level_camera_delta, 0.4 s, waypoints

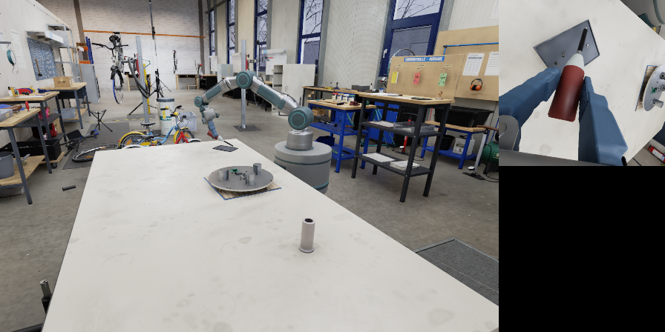R -224 435 1847, 39 84 -37, 20 -47 -86, 37. Base. Camera 530, 0 33 94, 100 -1 0

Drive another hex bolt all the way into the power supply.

R499478500500500500491 B500500500
